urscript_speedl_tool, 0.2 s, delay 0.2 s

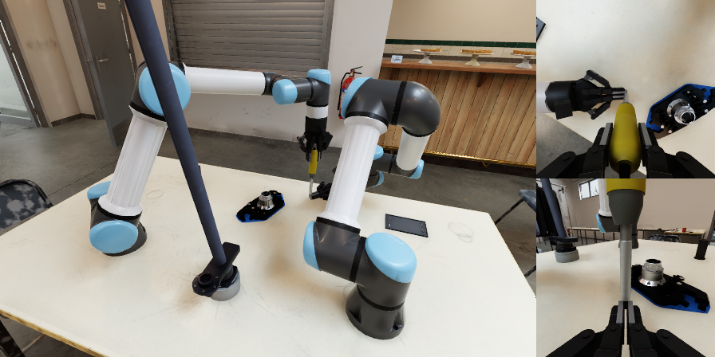R 197 609 975, -94 15 -30, -30 0 95, 2. L 173 429 968, 2 100 0, -96 2 -29, 29. Camera 682, 0 48 88, 100 -1 0

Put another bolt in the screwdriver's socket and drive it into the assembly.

speedl(in_tool([-0.003, 0.000, 0.000, 0.00, 0.00, 0.00]), a=5) # right
rq_move(204) # right
speedl(in_tool([0.000, 0.000, 0.000, 0.00, 0.00, 0.00]), a=5) # left
rq_move(196) # left
